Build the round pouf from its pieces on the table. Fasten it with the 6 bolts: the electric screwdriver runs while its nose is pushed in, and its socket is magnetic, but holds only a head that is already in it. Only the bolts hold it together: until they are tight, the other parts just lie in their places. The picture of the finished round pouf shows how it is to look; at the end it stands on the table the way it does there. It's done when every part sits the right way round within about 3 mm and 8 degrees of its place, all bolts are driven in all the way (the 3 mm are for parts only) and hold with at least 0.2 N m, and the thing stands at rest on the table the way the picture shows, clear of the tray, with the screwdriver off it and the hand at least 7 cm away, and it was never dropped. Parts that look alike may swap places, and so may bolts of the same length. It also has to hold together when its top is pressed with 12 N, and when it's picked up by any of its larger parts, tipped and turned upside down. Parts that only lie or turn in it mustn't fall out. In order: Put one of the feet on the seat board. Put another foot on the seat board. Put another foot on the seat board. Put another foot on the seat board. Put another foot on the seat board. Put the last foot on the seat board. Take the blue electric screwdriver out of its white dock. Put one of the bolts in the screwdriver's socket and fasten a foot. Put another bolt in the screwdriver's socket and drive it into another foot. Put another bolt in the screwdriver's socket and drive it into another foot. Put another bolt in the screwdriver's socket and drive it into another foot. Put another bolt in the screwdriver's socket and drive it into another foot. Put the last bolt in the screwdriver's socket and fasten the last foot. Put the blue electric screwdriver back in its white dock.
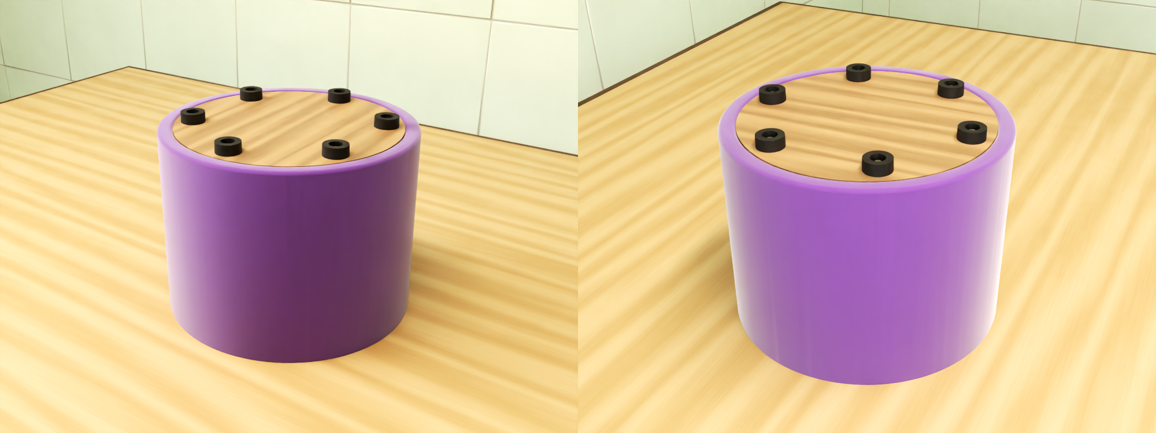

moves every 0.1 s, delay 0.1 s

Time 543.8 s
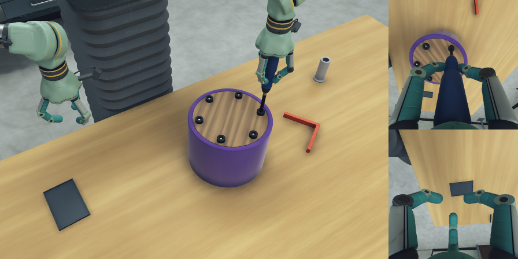C549 R422671407500600500492500400044t500470633i526515633m474515632e353600415 L552658433500600496597499476021t500518646i520487647m489494645e557596506

L501498502t501475485
Lt501475485
L500498503t501475485
Lt501475485
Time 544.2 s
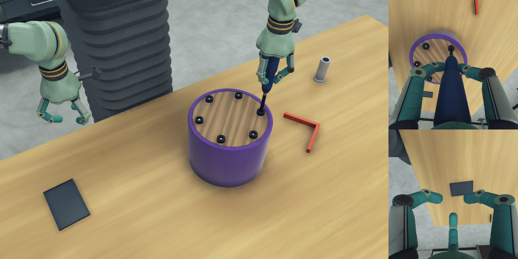C549 R422671407500600500492500400044t500470633i526515633m474515632e353600415 L552658432499600496597500476021t500518646i520487647m489494645e557596506

Lt501475485
Lt501475485
Lt501475485
Lt501475485
Lt501475485
Lt501475485
L499499502t501475485
Lt501475485
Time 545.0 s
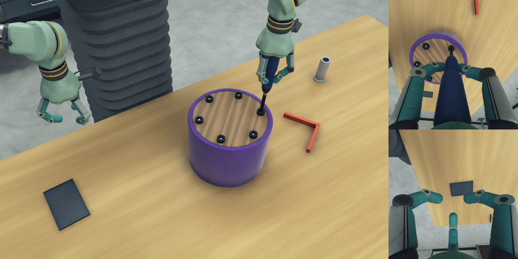C549 R422671407500600500492500400044t500470633i526515633m474515632e353600415 L552658433499600496597500476021t500518646i520487647m489494645e557596506

Lt501475485
Lt501475485
Lt501475485
Lt501475485
Lt501475485
Lt501475485
Lt501475485
Lt501475485
Lt501475485
Lt501475485
Lt501475485m525511483
Lt501475485
L500501501t501475485
L500504501t501475485
L500507502t501475485
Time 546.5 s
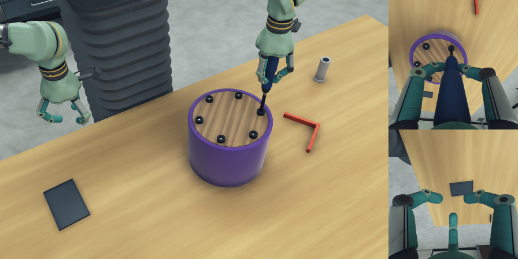C549 R422671407500600500492500400044t500470633i526515633m474515632e353600415 L552658433500600496597499476021t500518646i520487647m489494645e557596506

L500509502t501475485
L500510502t501475485
L500512502t501475486
L501514502t501475486
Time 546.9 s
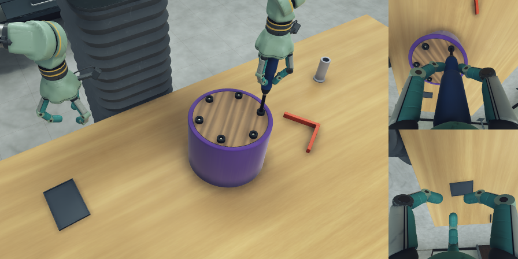C549 R422671407500600500492500400044t500470633i526515633m474515632e353600415 L551659433500600496597499476021t500518646i520487647m489494645e557597506

L501517502i468520478m527515479
L501518502
L501520502
hold
